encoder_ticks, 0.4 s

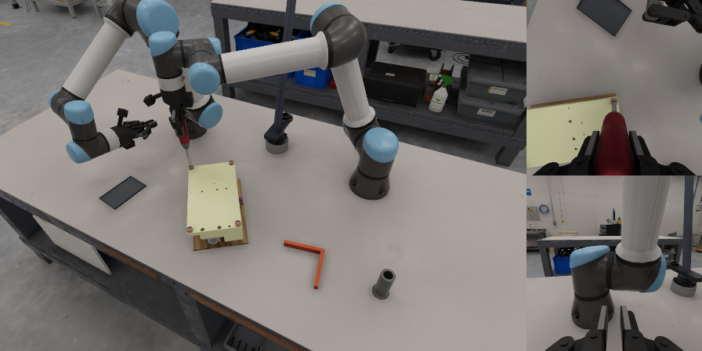R joints -18 18 108 46 97 -2, 308 -391 198, -97 18 -17, 18 98 1, 14. L joints 52 23 72 96 90 -10, 354 -184 283, 1 -2 -100, -89 -46 0, 33. Camera 1020 484 911, -63 -35 -69, -46 89 -2
1847,2250,3280,2567,3154,2026,14,2644,2308,2868,3135,3070,1929,33

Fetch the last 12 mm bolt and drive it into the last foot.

1847,2250,3280,2567,3154,2025,14,2643,2308,2871,3139,3070,1928,24
